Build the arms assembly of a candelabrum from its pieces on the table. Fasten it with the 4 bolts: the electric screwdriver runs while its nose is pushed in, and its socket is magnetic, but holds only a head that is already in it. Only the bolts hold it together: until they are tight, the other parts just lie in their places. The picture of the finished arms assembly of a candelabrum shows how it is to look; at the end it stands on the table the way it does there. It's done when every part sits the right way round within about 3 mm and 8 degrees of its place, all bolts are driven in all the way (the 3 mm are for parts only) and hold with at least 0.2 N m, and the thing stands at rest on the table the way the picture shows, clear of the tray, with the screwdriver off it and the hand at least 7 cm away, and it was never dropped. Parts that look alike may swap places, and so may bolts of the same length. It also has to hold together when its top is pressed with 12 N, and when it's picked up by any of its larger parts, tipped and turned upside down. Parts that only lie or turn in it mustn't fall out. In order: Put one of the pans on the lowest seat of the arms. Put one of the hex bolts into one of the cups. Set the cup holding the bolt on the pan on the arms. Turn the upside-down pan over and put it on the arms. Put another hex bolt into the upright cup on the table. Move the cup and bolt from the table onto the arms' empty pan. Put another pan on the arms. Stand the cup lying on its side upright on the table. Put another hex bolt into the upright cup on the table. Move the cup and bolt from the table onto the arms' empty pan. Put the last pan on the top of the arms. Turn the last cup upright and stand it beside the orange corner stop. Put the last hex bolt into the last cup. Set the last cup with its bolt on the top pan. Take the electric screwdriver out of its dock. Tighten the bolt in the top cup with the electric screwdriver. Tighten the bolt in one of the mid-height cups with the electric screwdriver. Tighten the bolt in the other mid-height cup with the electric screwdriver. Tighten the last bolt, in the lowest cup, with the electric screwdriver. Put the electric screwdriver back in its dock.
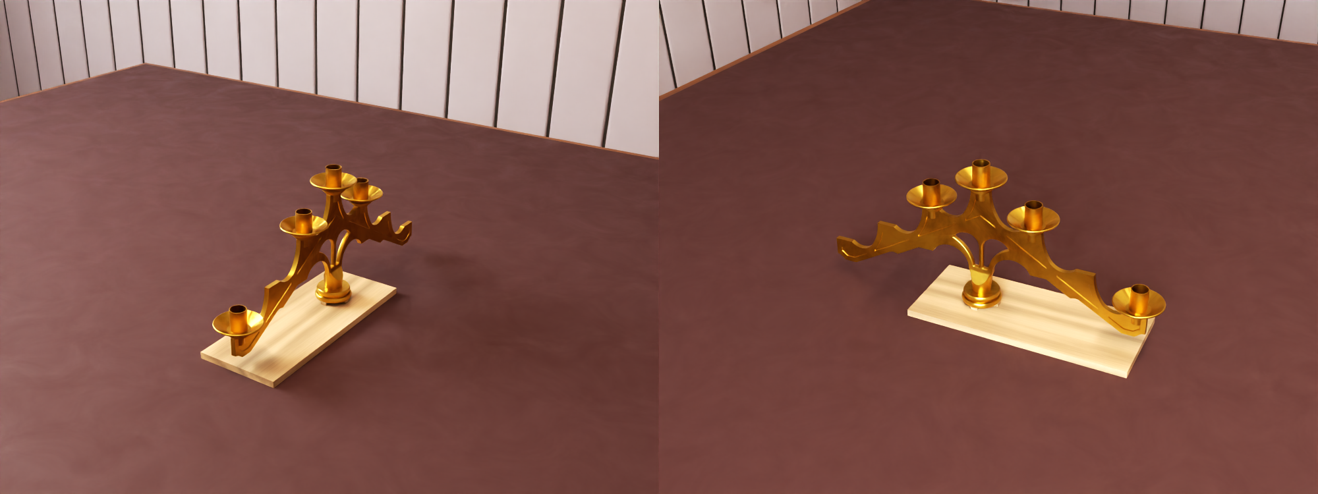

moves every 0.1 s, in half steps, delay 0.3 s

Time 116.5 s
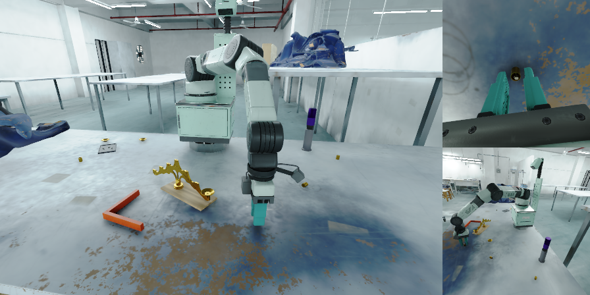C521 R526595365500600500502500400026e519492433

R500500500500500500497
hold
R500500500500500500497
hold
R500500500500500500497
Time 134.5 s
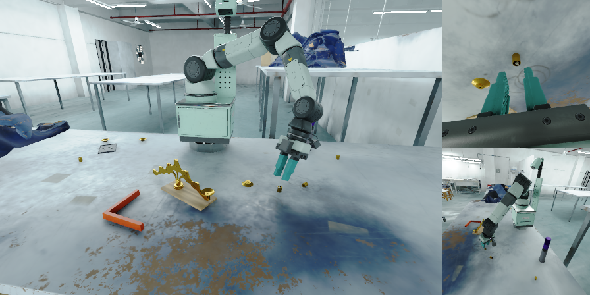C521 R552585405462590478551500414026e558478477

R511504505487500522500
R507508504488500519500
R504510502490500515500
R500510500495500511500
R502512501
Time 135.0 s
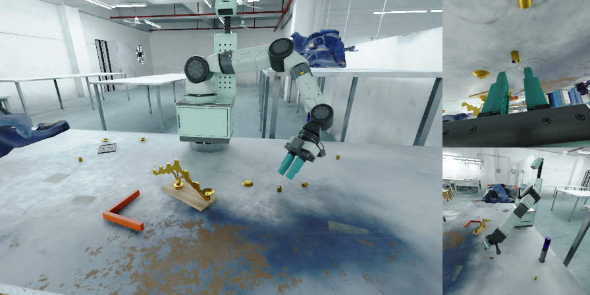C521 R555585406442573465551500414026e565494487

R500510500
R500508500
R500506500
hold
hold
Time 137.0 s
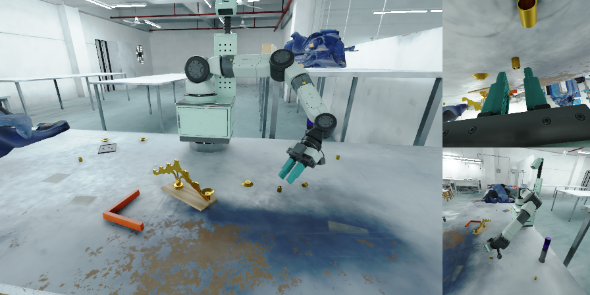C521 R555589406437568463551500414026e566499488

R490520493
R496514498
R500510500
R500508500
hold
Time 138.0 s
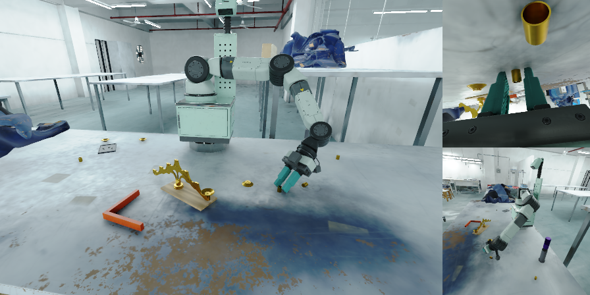C521 R551595404438568462552500415023e565504485

R500500500500500500497
hold
R500500500500500500497
hold
R500500500500500500497
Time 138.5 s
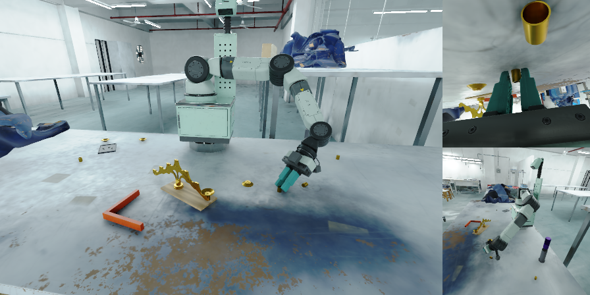C521 R551595404438568462552500415017e565504485

hold
hold
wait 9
R500490500
R500482500501500498500
R501484498504500493500
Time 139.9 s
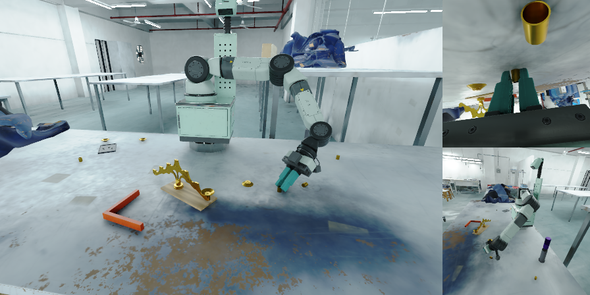C521 R551595404438568462552500415014e565504485

R499492497507500486500
R498492499512500481500
R498494499513500479500
R496496498514500476500
R496496498517500475500
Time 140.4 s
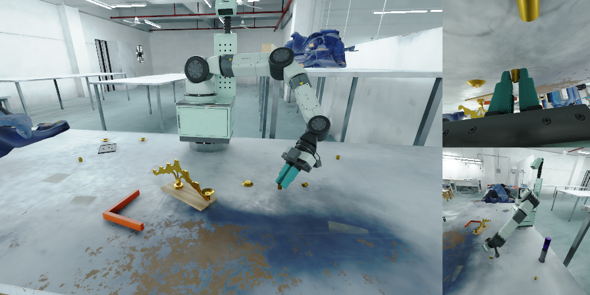C521 R551592404445576466552500415014e564495483

R496496498518500473500
R495498497516500472500
R494496499516502472500
R494496499518500473500
R496494496518500473500
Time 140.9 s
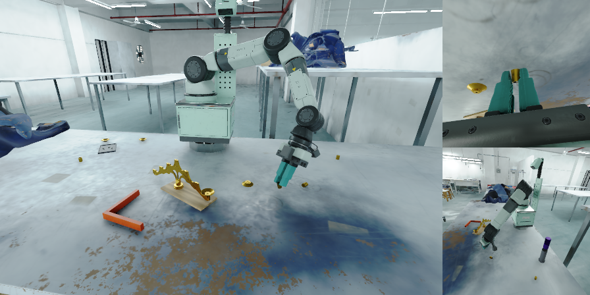C521 R550591403465591478552500415014e555479471

R496494494516500472500
R497496496516500472500
R495498497518500473500
R495498497518500473500
R495496497516500472500
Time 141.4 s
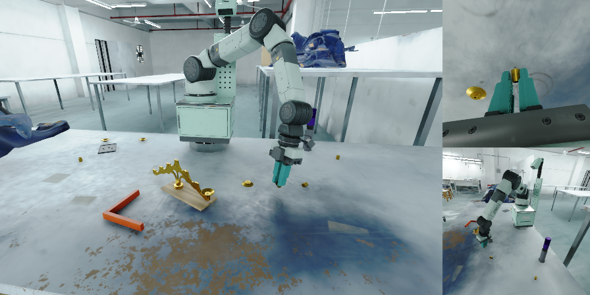C521 R549590402490599494552500415014e538468454

R496494498516500472500
R495496497518500473500
R495498497518500473500
R495498497516500472500
R496498498516500472500e420520460
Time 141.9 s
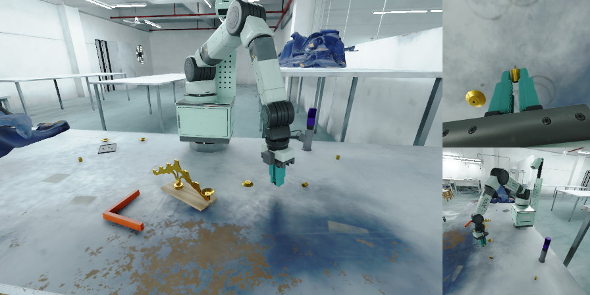C521 R548589402515598510552500415014e518466440

R496498498516500472500
R495498497518500473500
R496496498518500473500
R495496497516502472500
R493496496516502472500
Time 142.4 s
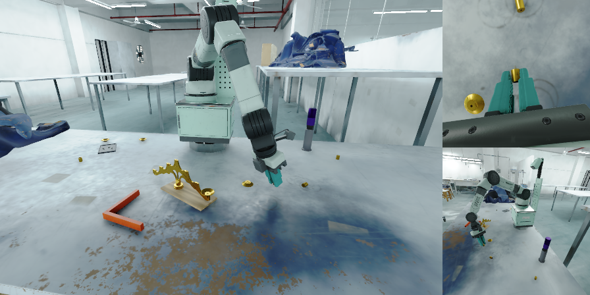C521 R547588401540588525552500415014e497472430

R496496496516500472500
R495498497516500472500
R495498497518500473500
R495496497518500473500
R495498497516500472500
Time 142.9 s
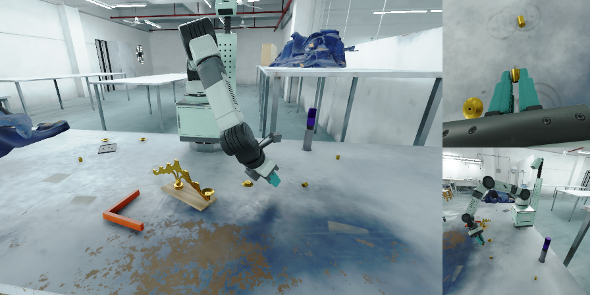C521 R545587400561570537552500414014e483484424

R494498495516500472500
R496496496515500474500
R493496496514500476500
R496498496513500478500
R497498496513500479500
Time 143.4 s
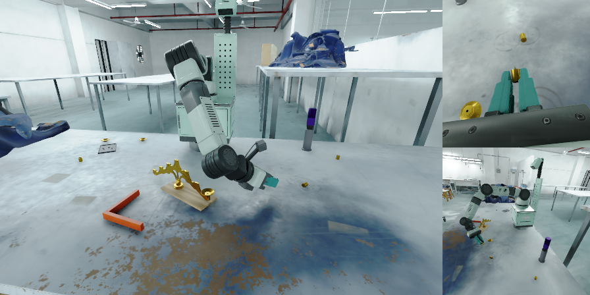C521 R544586399576546546552500415014e474500422

R496498498511500483500
R494498499508500488500
R496500498504500493500
R498500499503500495500
hold
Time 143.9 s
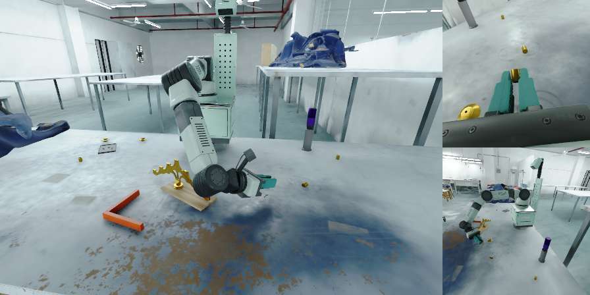C521 R542585398582528550552500415014e471512423

R499500502502500496500
hold
hold
hold
hold
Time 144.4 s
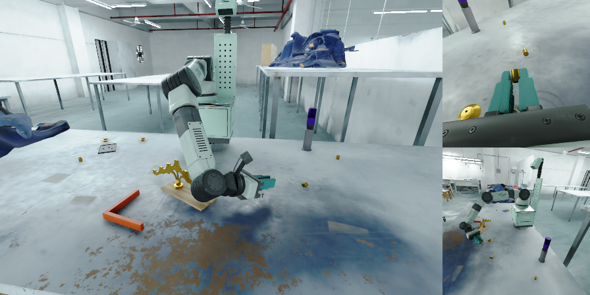C521 R542585398583524551552500415014e471515423

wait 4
R500500500499500502500
R503502499497500505500
R504502500495500511500
R504500502493500514500
R504502502489500517500
R505504503487500521500
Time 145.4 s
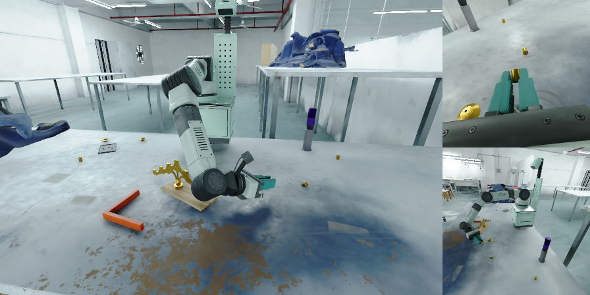C521 R543585398582528550552500415014e472512423

R507502504487500522500
R507502504485500526500
R504504504485500526500
R505502503482500527500
R505504503482500527500
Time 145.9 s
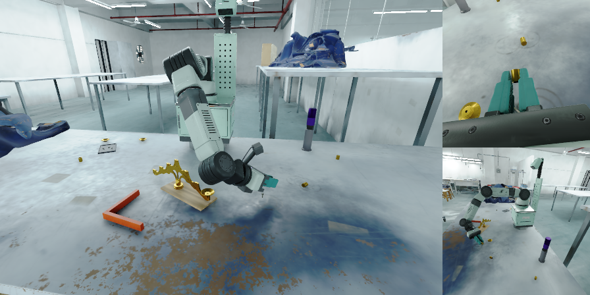C521 R544586399574550545552500415014e475498422

R506504505484500528500
R504504504484500528500
R505502503484500528500
R505502503484500528500
R504502502485500526500
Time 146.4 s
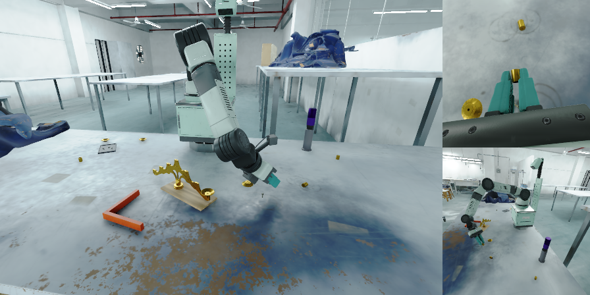C521 R545587400558573535552500414014e484482425

R504502502484500528500
R504502502484500528500
R505502503484500528500
R504502502485500526500
R505502503484500528500
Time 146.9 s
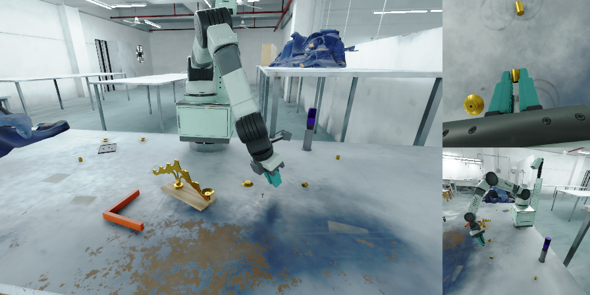C521 R547588401537590523552500414014e500471431

R505502503482500527500
R505502503482498527500
R504504502484500528500
R504504504484500528500
R503504504484500528500
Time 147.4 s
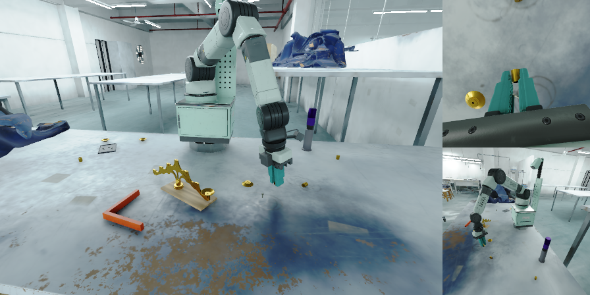C521 R548589401512599507552500415014e519465441

R503502504484500528500
R505502503485500526500
R507502504482500527500
R504504502484500528500
R505504503484500528500
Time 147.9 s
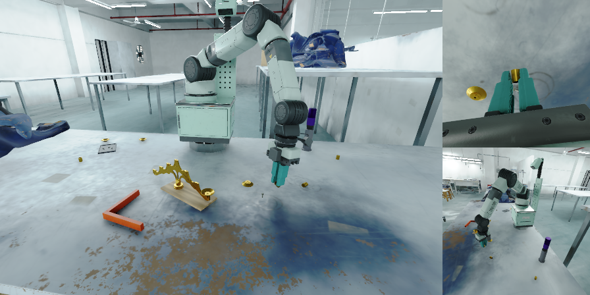C521 R549589402487599492552500414014e540468456

R505504503484500528500
R505504503484500528500
R505504503482500527500
R504504504482498527500
R504504504485500526500
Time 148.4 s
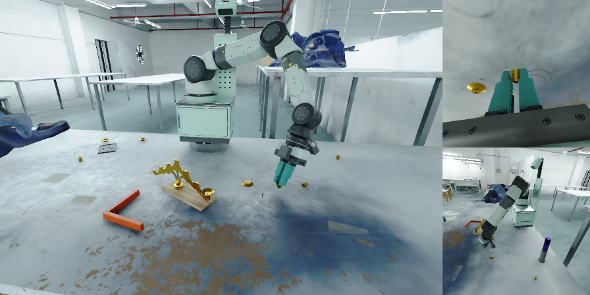C521 R550590403462590478551500414014e556480471

R505506503486500524500
R504506502487500522500
R499506502489500517500
R499506502491500513500
R498508499495500511500
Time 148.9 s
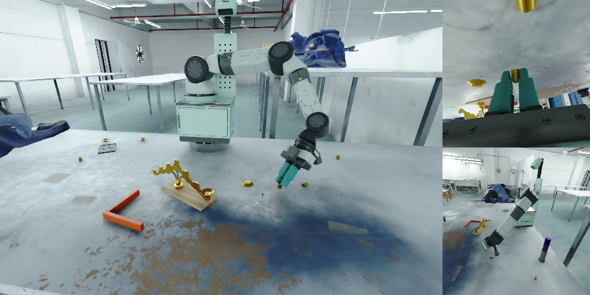C521 R551591403443574465552500414014e564496483

R501510498
R498510499499500502500
R500508500
R502506501
hold
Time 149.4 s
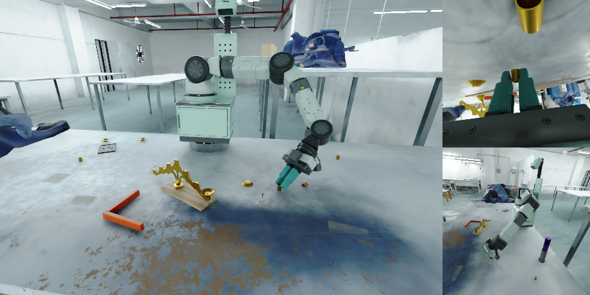C521 R551594403437568462551500414014e565502485

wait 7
R499502502
hold
R502502501
R502502501
R500502500
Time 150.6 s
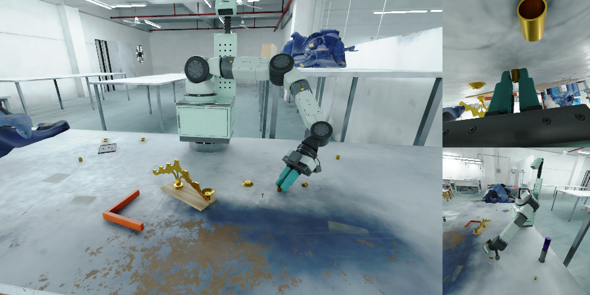C521 R551595404437568462552500414014e565503485

R500502500
R500502500
R500500500
hold
hold
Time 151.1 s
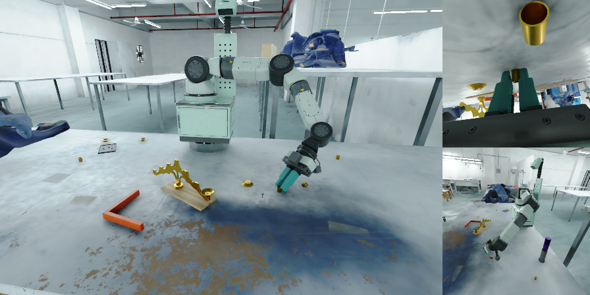C521 R551595404437568462552500414014e565504485

hold
hold
hold
hold
hold
hold
R500500500500500500512
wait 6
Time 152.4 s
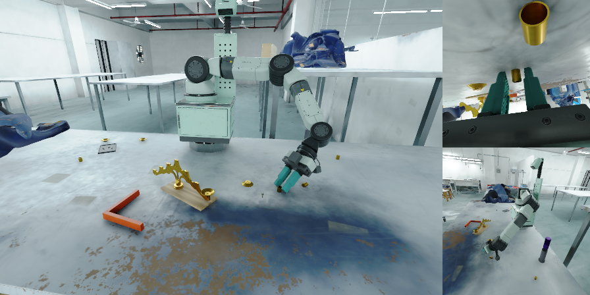C521 R551595404437568462552500414026e565504485

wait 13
R500498500
R505490503
R509480504
R510470507502500496500
R508464506504500491500
R502462501509500487500
R489464495512500481497
R479468487514500476500
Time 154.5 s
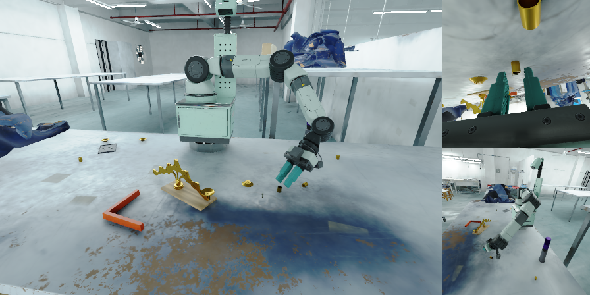C521 R553589405439570463552500414026e565497486

R474472485518500473500
R474472485519500471497
R475470483518500469500
R476474486520502470497
R471476486520502470500
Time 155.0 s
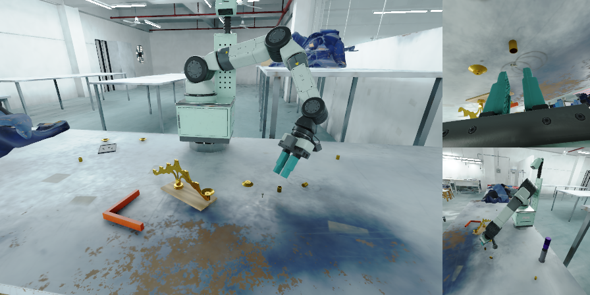C521 R548580402457587474552500414020e556475476

R476478486517500471497
R476480486517500471500
R474480485520500470500
R472480484520500470500
R473480482516500472500
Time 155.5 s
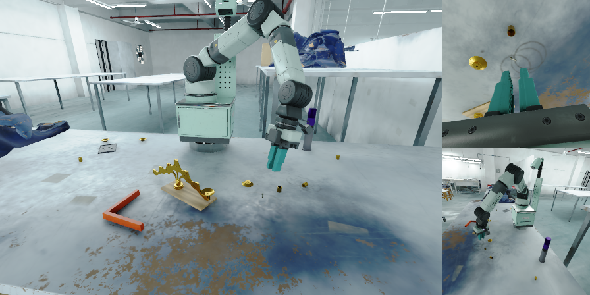C521 R541574398484598490551500414014e536458459

R475484483514500476500
R476486481513500478500
R475490483512500481500
R479500487510500485500
R482508491506500487500
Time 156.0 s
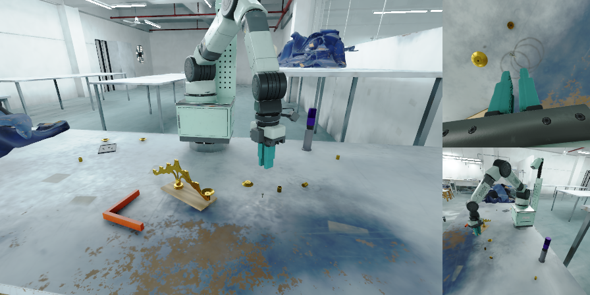C521 R534569393509599505552500414014e514453446

R487512494504500493500
R497512496
R501512498
R500510500
hold
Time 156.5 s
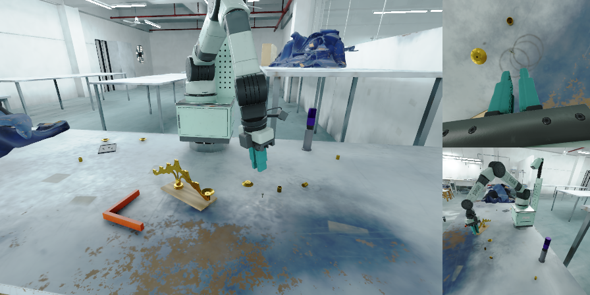C521 R530571391518598511552500415014e506455441

hold
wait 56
R502504501499500502500
R504508502497498505500
R503512504496494509500
R500512504492492512500
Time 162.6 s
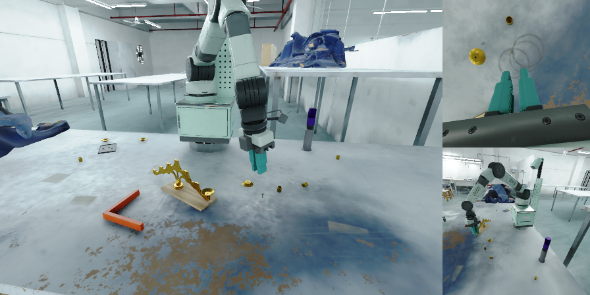C521 R530572391518598510552500414014e506456440

R504512506490490515500
R506512505489488517500
R507516508486486520500
R505516507482486522500
R506516505479484523500
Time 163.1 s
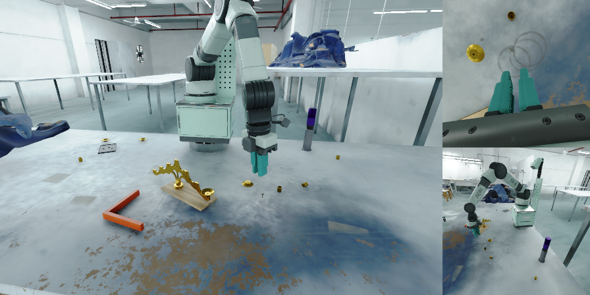C521 R531575392506600505557500418014e515457444

R506516505478482525500
R507514504478482525500
R504512504478484522500
R504514504476484521500
R506516505475482523500
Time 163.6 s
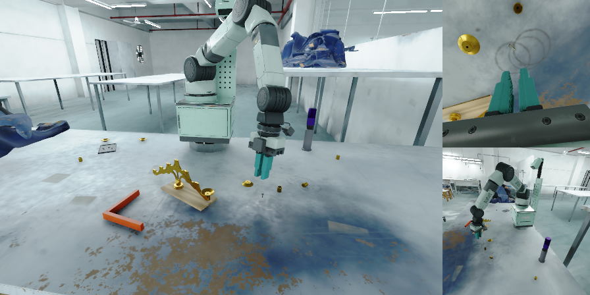C521 R533580394486598487569500428014e533460454

R505516507476482521500
R507514508476484517500
R505514507479488514500
R505516507482488513500
R504514504484490510500
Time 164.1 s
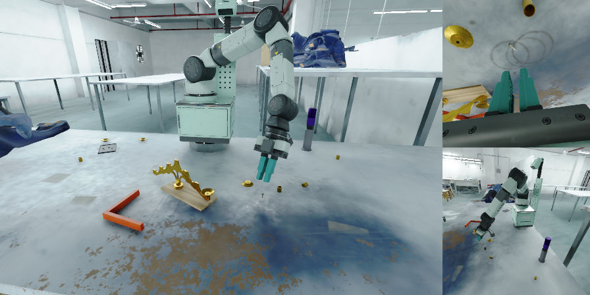C521 R534583395471588462580500440014e552470471

R504514502487492507500
R500514500491496504500
R500512500496498503500
R500510500
R501510503
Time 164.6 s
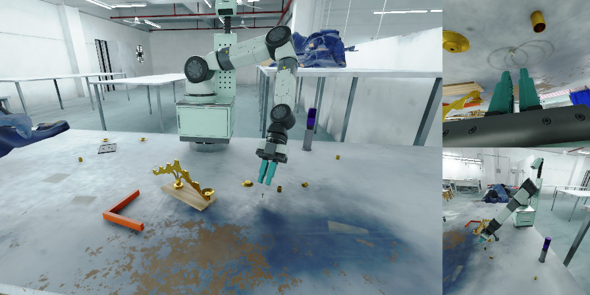C521 R536587396468578447585500448014e561482483

hold
R500502500
hold
hold
hold
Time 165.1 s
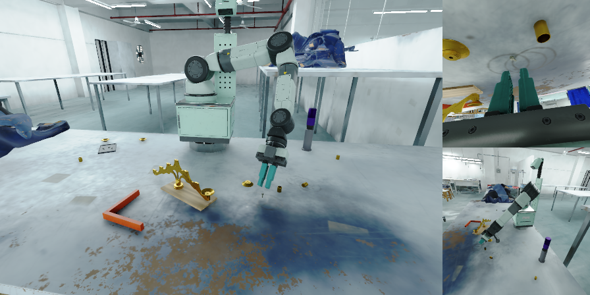C521 R536590397467578446585500448014e562484483

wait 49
R499504497
R498506495
R496508494
R496508494
R496510494
R496510494
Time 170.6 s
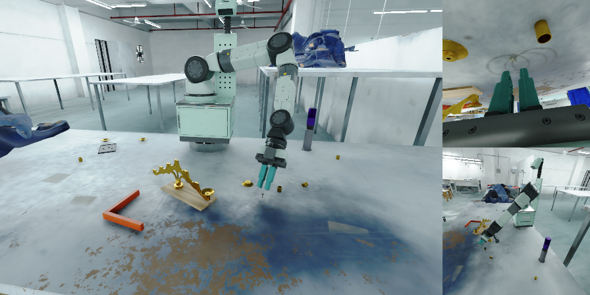C521 R535591396467578446585500448014e562485482

R497510496
R497510496
R498510499
R500508500
hold
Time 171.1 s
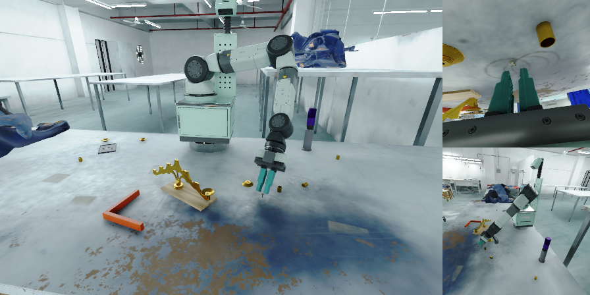C521 R534594394467578446585500448014e562487480

R500504500
hold
R500502500
R500502500
hold
